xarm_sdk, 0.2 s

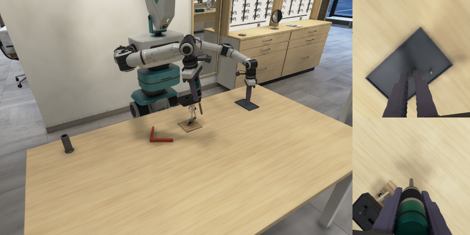R 556 -71 281, 2 23 -97, 49 -85 -19, 34. L 437 482 35, 4 2 -100, -79 61 -2, 13. Base. Camera 1342 -708 784, -71 46 -53, 56 83 -3
right.set_servo_cartesian([556.4, -71.4, 281.3, -168.8, -7.4, 28.5])
right.set_gripper_position(227)
left.set_servo_cartesian([436.9, 481.8, 35.5, -178.9, 2.2, -127.9])
left.set_gripper_position(85)
base.move(0.0, 0.0, 0.0)

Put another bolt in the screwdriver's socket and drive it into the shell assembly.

right.set_servo_cartesian([556.3, -71.5, 282.4, -168.8, -7.4, 28.5])
right.set_gripper_position(161)
left.set_servo_cartesian([438.7, 484.3, 37.7, -179.4, 3.0, -146.1])
base.move(0.1, 0.0, 0.0)
